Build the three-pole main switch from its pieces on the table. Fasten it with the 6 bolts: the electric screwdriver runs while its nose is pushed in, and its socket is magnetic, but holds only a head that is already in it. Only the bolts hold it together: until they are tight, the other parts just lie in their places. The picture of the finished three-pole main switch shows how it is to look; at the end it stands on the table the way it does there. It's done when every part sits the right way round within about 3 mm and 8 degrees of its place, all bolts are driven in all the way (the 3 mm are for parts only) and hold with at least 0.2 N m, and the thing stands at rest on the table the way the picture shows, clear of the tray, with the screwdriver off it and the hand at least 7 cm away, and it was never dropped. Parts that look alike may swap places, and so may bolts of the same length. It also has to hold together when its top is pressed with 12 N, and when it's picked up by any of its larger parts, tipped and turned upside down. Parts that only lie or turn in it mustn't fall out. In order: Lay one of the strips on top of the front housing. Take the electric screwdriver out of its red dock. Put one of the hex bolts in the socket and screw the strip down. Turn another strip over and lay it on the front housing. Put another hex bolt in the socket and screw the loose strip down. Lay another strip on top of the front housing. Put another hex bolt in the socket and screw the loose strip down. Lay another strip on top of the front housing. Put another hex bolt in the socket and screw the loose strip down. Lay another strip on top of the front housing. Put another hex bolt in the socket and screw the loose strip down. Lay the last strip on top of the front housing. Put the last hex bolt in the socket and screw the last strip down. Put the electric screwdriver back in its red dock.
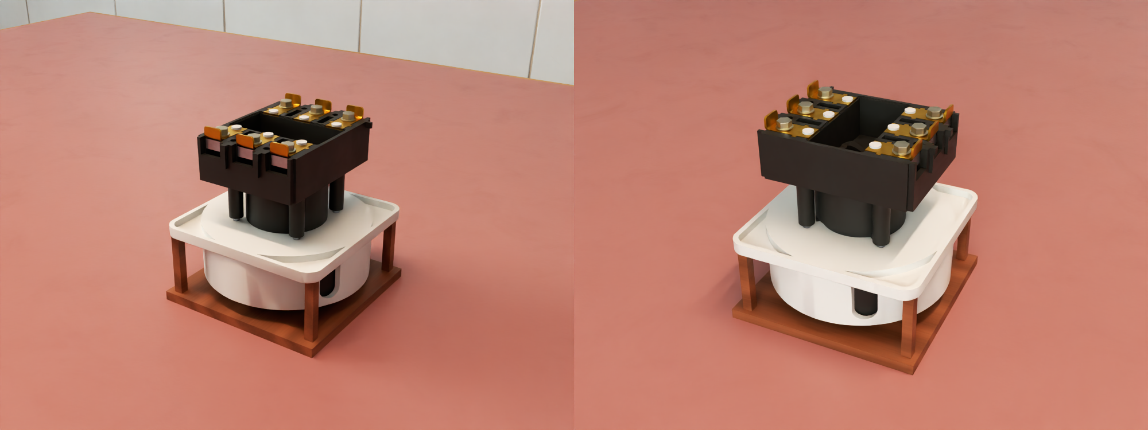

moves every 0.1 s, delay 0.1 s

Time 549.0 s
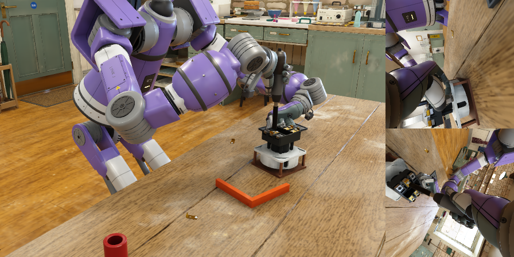C521 R569561497592535517477514596000t564597578i521536580m506531570r489530566e469572455 L566611512488554417599500485000t516459605i519451607m507455563r489457556e559587608

R500495499i500500498
R500495500e500495497
R500495500
R500496500
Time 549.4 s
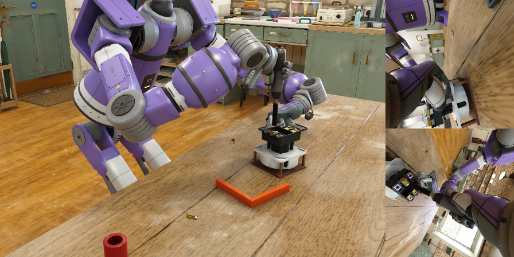C521 R569559497592535517478514596000t564597578i521536580m506531570r489530566e469570455 L566611512488554417599500485000t516459605i519451607m507455563r489457556e559587608

hold
R501499499
hold
hold
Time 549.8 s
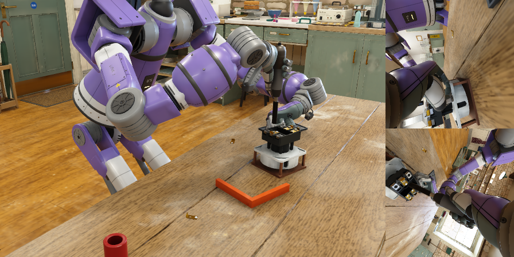C521 R569558497592535516478514596000t564597578i521536580m506531570r489530566e469570454 L566611512488554417599500485000t516459605i519451607m507455563r489457556e559587608

R500500500
hold
hold
hold
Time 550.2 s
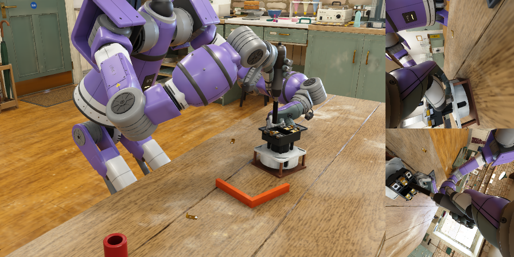C521 R569558497592535517477514596000t564597578i521536580m506531570r489530566e469570454 L566611512488554417599500485000t516459605i519451607m507455563r489457556e559587608

hold
hold
hold
hold
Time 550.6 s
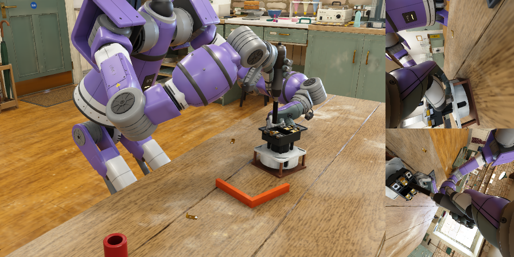C521 R569558497592535517477514596000t564597578i521536580m506531570r489530566e469570454 L566611512488554417599500485000t516459605i519451607m507455563r489457556e559587608

hold
hold
hold
hold
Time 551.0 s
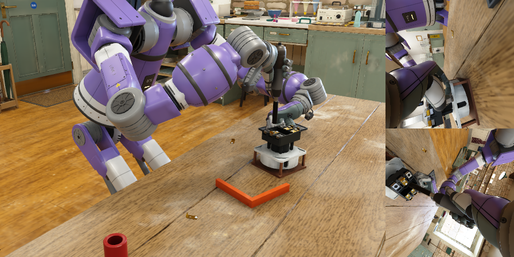C521 R569558497592535517477514596000t564597578i521536580m506531570r489530566e469570454 L566611512488554417599500485000t516459605i519451607m507455563r489457556e559587608

hold
hold
hold
hold
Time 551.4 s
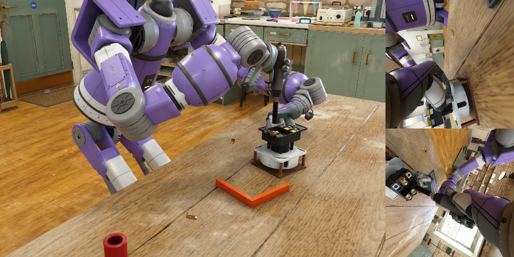C521 R569558497592535517477514596000t564597578i521536580m506531570r489530566e469570454 L566611512488554417599500485000t516459605i519451607m507455563r489457556e559587608

hold
hold
hold
hold
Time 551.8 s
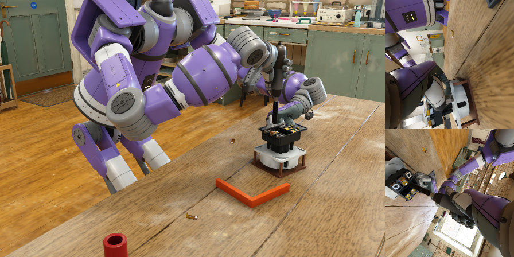C521 R569558497592535517477514596000t564597578i521536580m506531570r489530566e469570454 L566611512488554417599500485000t516459605i519451607m507455563r489457556e559587608

hold
hold
hold
hold
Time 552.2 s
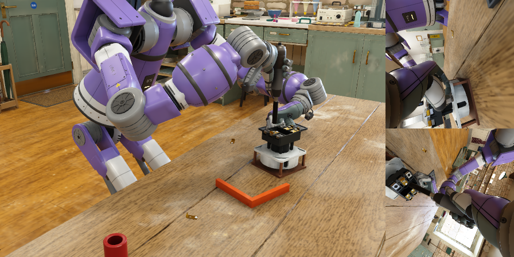C521 R569558497592535517477514596000t564597578i521536580m506531570r489530566e469570454 L566611512488554417599500485000t516459605i519451607m507455563r489457556e559587608

hold
hold
hold
hold
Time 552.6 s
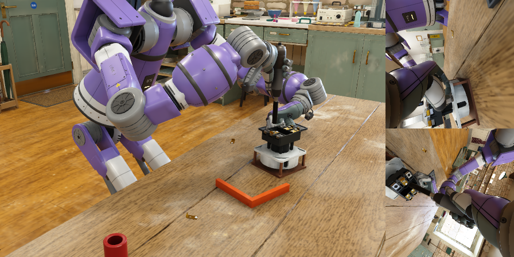C521 R569558497592535517477514596000t564597578i521536580m506531570r489530566e469570454 L566611512488554417599500485000t516459605i519451607m507455563r489457556e559587608

hold
hold
hold
hold
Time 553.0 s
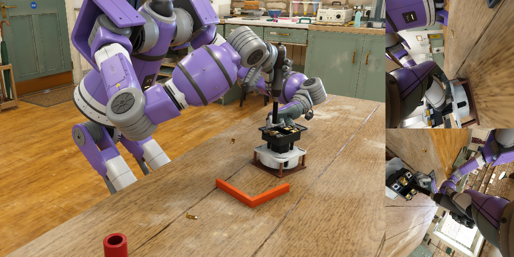C521 R569558497592535517477514596000t564597578i521536580m506531570r489530566e469570454 L566611512488554417599500485000t516459605i519451607m507455563r489457556e559587608

hold
hold
hold
hold
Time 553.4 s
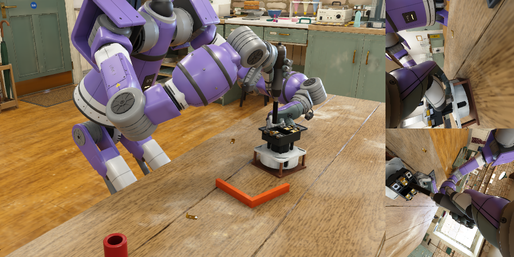C521 R569558497592535517477514596000t564597578i521536580m506531570r489530566e469570454 L566611512488554417599500485000t516459605i519451607m507455563r489457556e559587608

hold
hold
hold
hold
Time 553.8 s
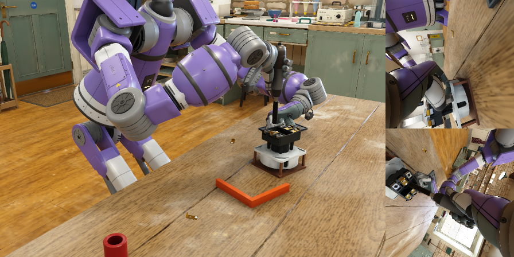C521 R569558497592535517477514596000t564597578i521536580m506531570r489530566e469570454 L566611512488554417599500485000t516459605i519451607m507455563r489457556e559587608

hold
hold
hold
hold
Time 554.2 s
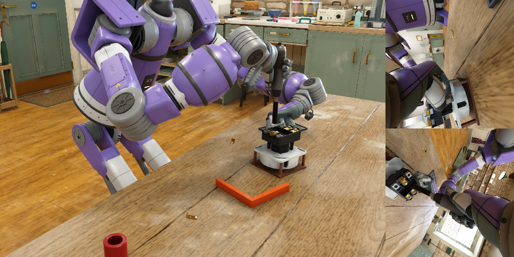C521 R569558497592535517477514596000t564597578i521536580m506531570r489530566e469570454 L566611512488554417599500485000t516459605i519451607m507455563r489457556e559587608

hold
hold
hold
R499497497 L500506500
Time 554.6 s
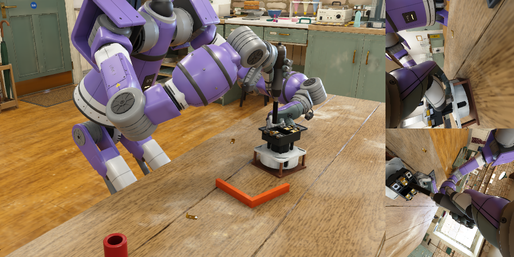C521 R569558497592535517477514596000t564597578i521536580m506531570r489530566e469570454 L566611512488554417599500485000t516459605i519451607m507455563r489457556e559587608

R496492491 L500504500
R490490480 L500502500
R483493470 L500500500
R478496461 L500498500e502496502
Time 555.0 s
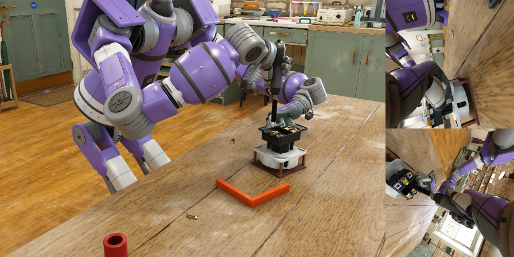C521 R567556493592535516477514596000t564597578i521536580m506531570r489530566e467568453 L566611512487554417599500485000t516459605i519451607m507455563r489457556e559587608

R476498458 L500496500i502507495
R475499457499500501500 L501493504t503492496
R474500457e476492493 L503491512m500500501r500500501
R474500458 L507492523502496500500
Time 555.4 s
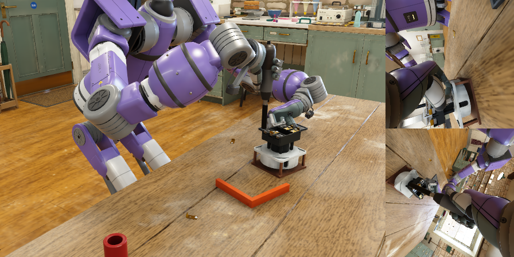C521 R557554475592535516477514596000t564597578i521536580m506531570r489530566e457567450 L566609513487554417599500485000t516458606i519450607m507455563r489457556e560586609

R475501458 L511496533506491499500
R476501459 L514499538509487499500
R477501461e487491496 L515501538511486500500
R481501467 L515503538511486501500t502494497i501505496m500501501r501501501
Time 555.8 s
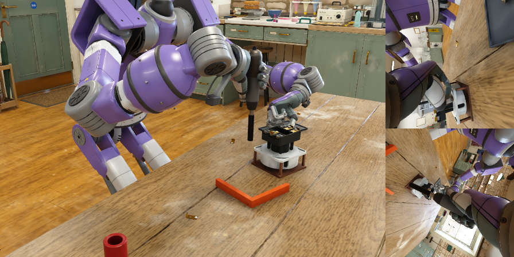C521 R546555457592535516477514596000t564597578i521536580m506531570r489530566e449564448 L570607526498561420600500497000t516458606i519450607m507455564r489457557e559582622

R487501476 L515503537511485501500t502499498i500499498m500501505r501502504
R493501486 L516504538511485502500t501505500i499492500m500502508r501503507
R497500495 L517504538511485503500t501508502i499491501m499501508r500501508e496477531
R499500499 L517503537511485503500t501507502i499493501m499500506r500500505
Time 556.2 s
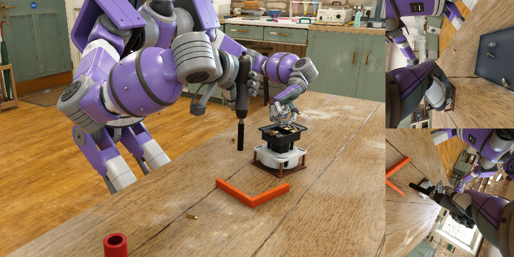C521 R540555446592535516477514596000t564597578i521536580m506531570r489530566e446562447 L577609542513573433598500519000t517459604i519448607m507457569r490460561e557575637

L517503537511485503500m500500502
L517503536510486504500t500501500m500499501
L517503537510485505500
L517503536510485505500
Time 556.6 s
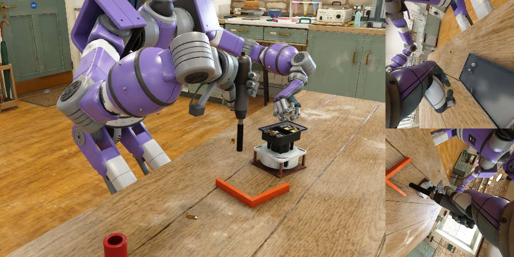C521 R540555446592535516477514596000t564597578i521536580m506531570r489530566e446562447 L585611559522583449592501540002t518466606i518441608m506457574r490460566e555565648

L518502536510485505500
L518502537510485506500
L518501537509485507500
L517501535508485507500
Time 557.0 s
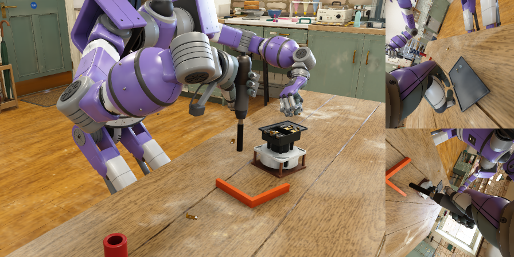C521 R540555446592536516477514596000t564597578i521536580m506531570r489530566e446562447 L592612575524591467580500560003t518466606i518440608m506456574r490460566e553557654

L518501535508485508500
L517501533508486508500
L518499533508485508500
L517500532507485509500
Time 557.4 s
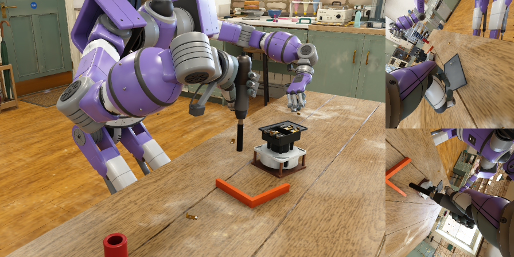C521 R540555446592536516477514596000t564597578i521536580m506531570r489530566e446562447 L600613591518597482565501576003t518466606i518440608m506456574r490460566e552551657

L517501531507485509500
L516502530506486509500
L515503528505486509500e504502495
L511506523504489507500
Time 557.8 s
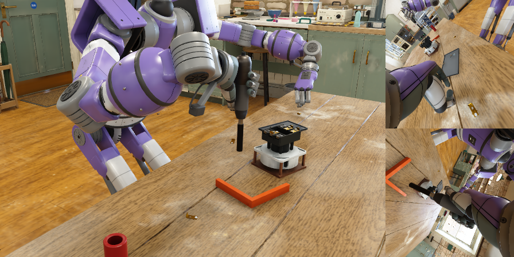C521 R540555446592536516477514596000t564597578i521536580m506531570r489530566e446562447 L606613605507600494547501588003t518466606i518440608m506456574r490460566e552552656

L508509516503493504500
L504509508502497502500
L502504503
hold
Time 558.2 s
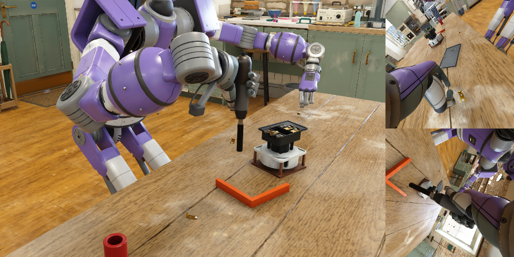C521 R540555446592536516477514596000t564597578i521536580m506531570r489530566e446562447 L610616612500600499537501593003t518466606i518440608m506456574r490460566e554554654

hold
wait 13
L499501501
L497506502
L495510503
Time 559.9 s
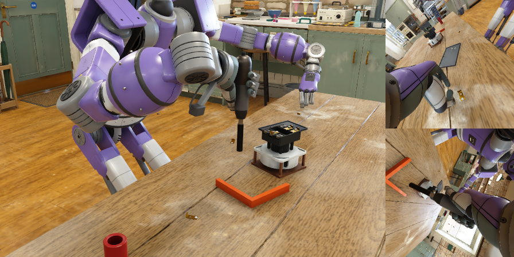C521 R540555446592536516477514596000t564597578i521536580m506531570r489530566e446562447 L610616612500600499537501593003t518466606i518440608m506456574r490460566e554554654

L494513504
L495514504
L497512502
L499510501
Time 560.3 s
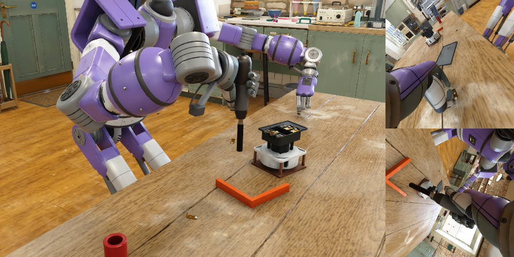C521 R540555446592536516477514596000t564597578i521536580m506531570r489530566e446562447 L607621614500600499537501593003t518466606i518440608m506456574r490460566e553554655

L499507501
L499504500
L500502500
hold
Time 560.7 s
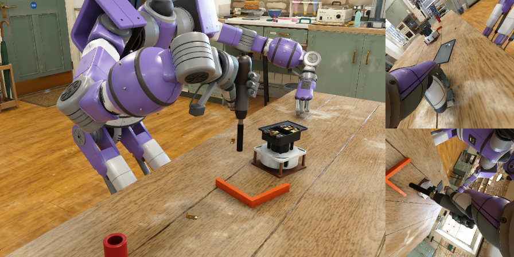C521 R540555446592536516477514596000t564597578i521536580m506531570r489530566e446562447 L607625614500600499536501593003t518466606i518440608m506456574r490460566e553556655

L500501500
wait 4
L500501500
L500502500
L500503500
Lt500501501
Lt500500501
Lt500498500i500502499m500500499r500500499
Lt501496498i501504498m500500497r500500497
Lm500500497
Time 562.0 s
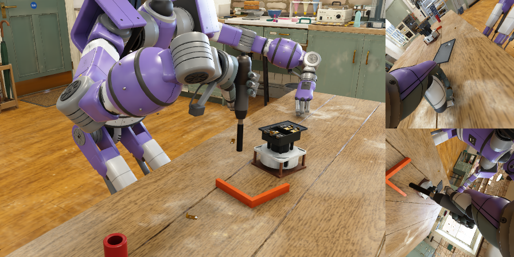C521 R540555446592536516477514596000t564597578i521536580m506531570r489530566e446562447 L607625614500600499536501593001t518464605i518441607m506456574r490459566e553556654

Lt500498499m500500497r500500497
Lt500499500i500501500m500500497r500500497
Lt500499501m500500497r500500497
Li500501501m500500497r500500497
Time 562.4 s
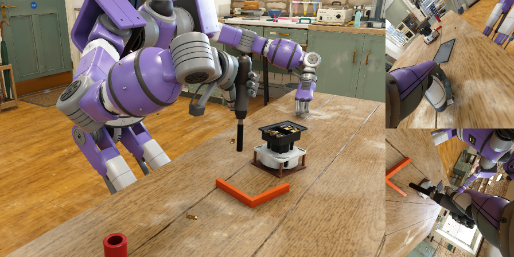C521 R540555446592536516477514596000t564597578i521536580m506531570r489530566e446562447 L607625614500600499537501593000t518461604i519444605m506456570r490459561e553556654

Lt500499500i500502500m500500497r500499497
Lt500498500m500500497
Li500502500m500500497r500499498
hold
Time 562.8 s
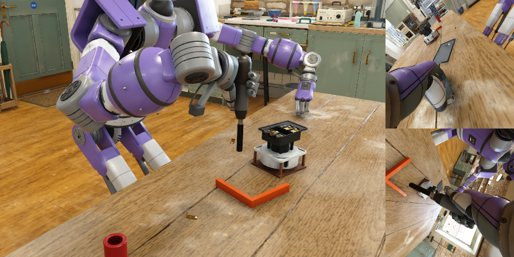C521 R540555446592536516477514596000t564597578i521536580m506531570r489530566e446562447 L607625614500600499537501593000t518460604i519445606m506456566r490459558e553556654

Lm500499498r499499499
Lt500498500i500502500
Lr500499499
Li500503499
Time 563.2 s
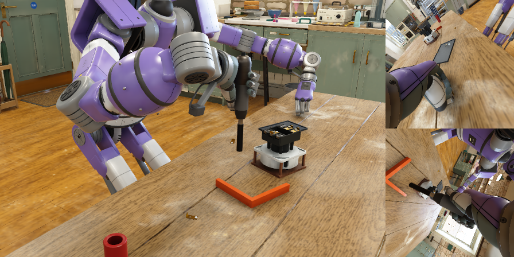C521 R540555446592536516477514596000t564597578i521536580m506531570r489530566e446562447 L607625614500600499537501593000t518459604i519446606m506455563r490458556e553556654

L500498500
L499492499
L497485493499500500500t500497499
L492483485
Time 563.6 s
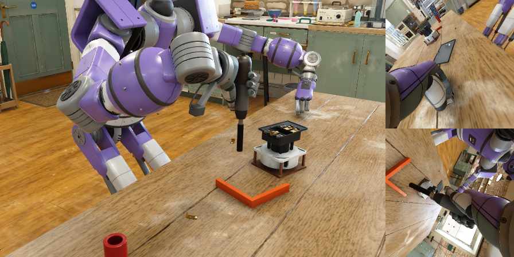C521 R540555446592536516477514596000t564597578i521536580m506531570r489530566e446562447 L607624614500600499537501593000t518459605i519446607m506455563r490457556e552555655

L488482475498502501500
L484481466497504501500i501503499
L481481461497505501500
L480482458496505501500
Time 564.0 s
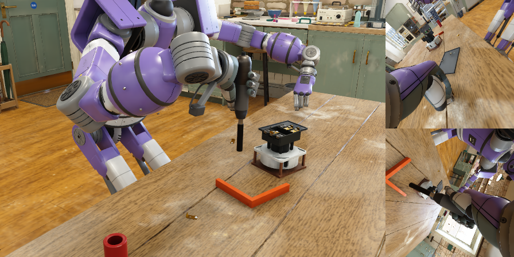C521 R540555446592536516477514596000t564597578i521536580m506531570r489530566e446562447 L602616604499600497539503592000t518459605i519446607m506455563r490457556e552551657

L479483457496505501500i500504498
L480485458496505501500
L480486458496505501500t501497499e507511490
L479487457496505501500
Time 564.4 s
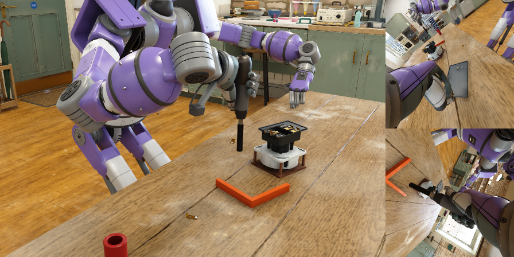C521 R540555446592536516477514596000t564597578i521536580m506531570r489530566e446562447 L594609585498600492546508588000t517459605i519446607m506455563r490457556e553554655

L480487457496504501500
L479487456496505502500t501496498
L479488457497505502500
L478488456497505501500
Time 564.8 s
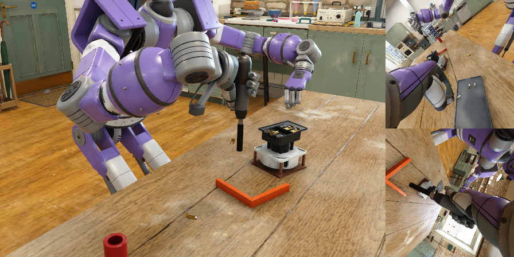C521 R540555446592536516477514596000t564597578i521536580m506531570r489530566e446562447 L585603567496599487552513584000t518459605i519447607m506455563r490457556e557560648

L479488456496505501500
L479488456496505502500e511514470
L479489457496505502500
L479490456496505501500
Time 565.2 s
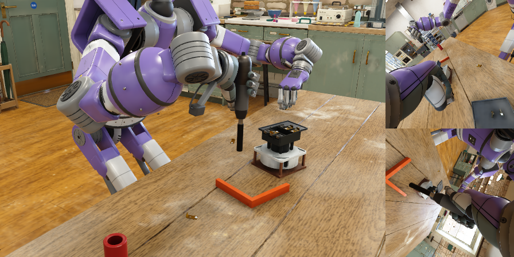C521 R540555446592536516478514596000t564597578i521536580m506531570r489530566e446562447 L576598547492598483558518580000t518459605i519447607m506455563r490457556e562568636

L479490456497505501500
L478490455497505502500
L479491457496505502500
L478492456496505502500
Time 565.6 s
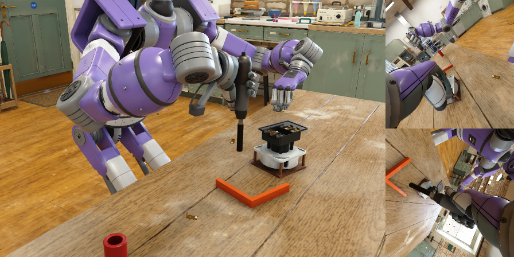C521 R540555446592536516478514596000t564597578i521536580m506531570r489530566e446562447 L567594528489597480563523574000t518459605i519447607m506455563r490457556e566573619

L479493456496505502500
L480495456496505502500e501502459
L482498461497505502500
L484501467497504501500
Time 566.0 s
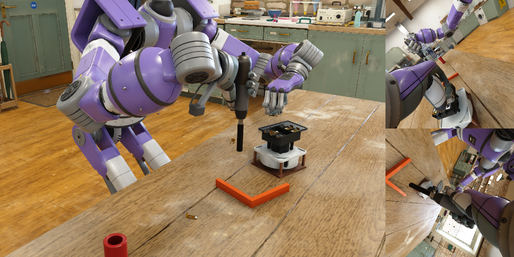C521 R540555446592536516478514596000t564597578i521536580m506531570r489530566e446562447 L558591509484596476568528567000t518459605i519447607m506455563r490457556e567576601

L488506476498503501500
L494509488
L498509496499500500500
hold
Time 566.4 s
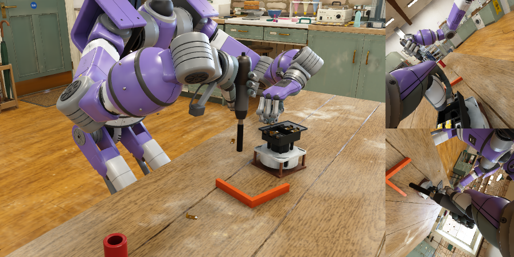C521 R540555446592536516478514596000t564597578i521536580m506531570r489530566e446562447 L553593498481595475571531563000t518459605i519447607m506455563r490457556e566577591

hold
hold
hold
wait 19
L500502500498503501500
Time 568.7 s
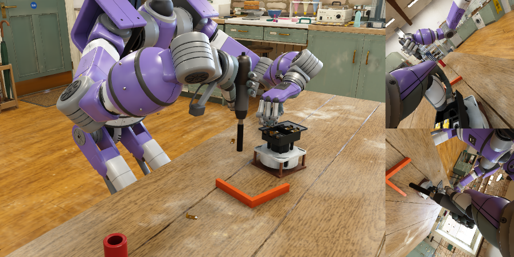C521 R540555446592536516477514596000t564597578i521536580m506531570r489530566e446562447 L553594498481595474571532563000t518459605i519447607m506455563r490457556e565578592

L499504500496505501500
L499504500497504501500
L499503500
L499502500
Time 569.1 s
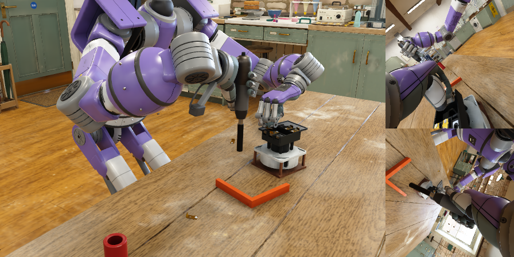C521 R540555446592536516477514596000t564597578i521536580m506531570r489530566e446562447 L552595498479593471573535559000t518459605i519447607m506455563r490457556e565579591

hold
L499501501
L499501501501499501500
L500501501501498501500
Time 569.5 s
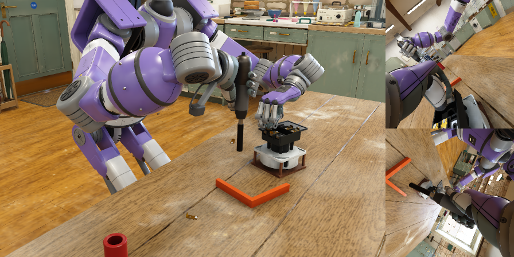C521 R540555446592536516477514596000t564597578i521536580m506531570r489530566e446562447 L552596498479593471573535559000t518459605i519447607m506455563r490457556e564579591

L500500501502498501500
L500500500504500501500
L500500499506502501500
L500501499508503500500
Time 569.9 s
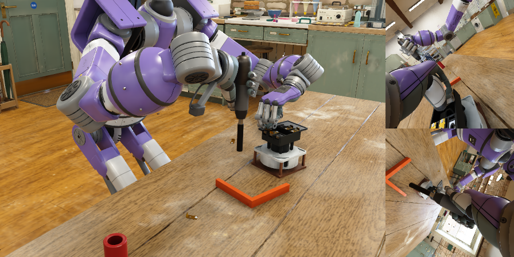C521 R540555446592536516477514596000t564597578i521536580m506531570r489530566e446562447 L552596498478594474572534561000t518459605i519447607m506455563r490457556e565579591

L500502498508503499500
L500502499507502497500
L500501500505501497500
L500501500503500497500
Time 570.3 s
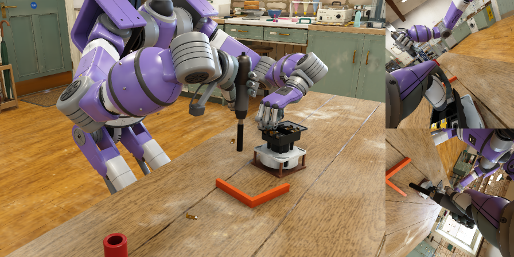C521 R540555446592536516478514596000t564597578i521536580m506531570r489530566e446562447 L552597498478596486574526561000t518459605i519447607m506455563r490457556e566575586

L501501500
L501501501501500499500
hold
L501501500502500498500
